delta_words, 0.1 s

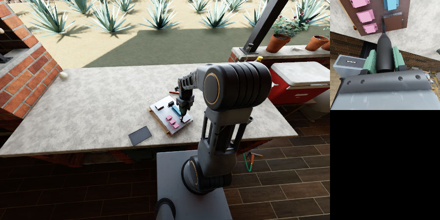R 126 561 413, 10 98 -14, 81 0 59, 37. Base. Head -4 54. Camera 764, 0 81 59, 100 0 0

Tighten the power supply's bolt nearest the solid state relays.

R down 3 cw 1 close 37 B500500500 E499500
